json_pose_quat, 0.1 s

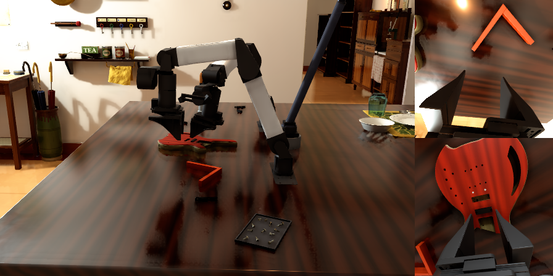R 372 29 814, 18 -7 -98, -36 -93 0, 48. L 400 297 889, 3 2 -100, 1 100 2, 75. Camera 263 1599 1262, 4 -96 -28, -100 -4 1
{"right": {"position": [0.372, 0.029, 0.814], "rotation": [0.018, 0.978, -0.182, 0.096], "gripper": 0.048}, "left": {"position": [0.400, 0.297, 0.889], "rotation": [0.014, 0.006, 1.000, 0.010], "gripper": 0.075}}

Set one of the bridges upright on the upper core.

{"right": {"position": [0.371, 0.028, 0.814], "rotation": [0.018, 0.977, -0.191, 0.093], "gripper": 0.075}}
